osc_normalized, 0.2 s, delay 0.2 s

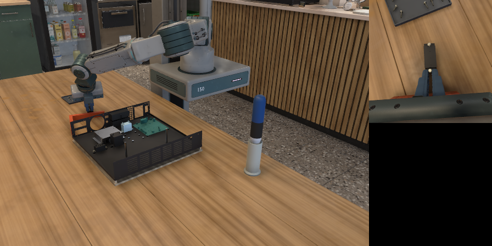R -57 -449 786, -45 16 -88, 29 96 3, 6. Base. Camera 1146 -868 1304, -72 54 -43, 59 80 0

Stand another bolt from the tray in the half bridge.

[-0.001, 0.000, -0.015, 0.000, 0.000, 0.000, 1.00, 0.000, 0.000, 0.000]
